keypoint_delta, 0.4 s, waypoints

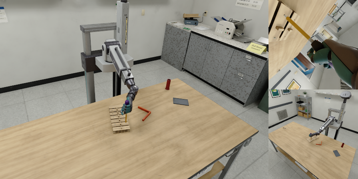R -50 876 1030, -81 11 -57, 58 23 -78, 0, tips 36 65 101, 20 32 73, 5 29 74, -8 26 68, -20 28 67. Base. Camera 1815, 4 55 84, 100 -6 0

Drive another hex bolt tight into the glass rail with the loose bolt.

R501502498500501501500501501t498503499i500498495m500500500r500499497l502501487
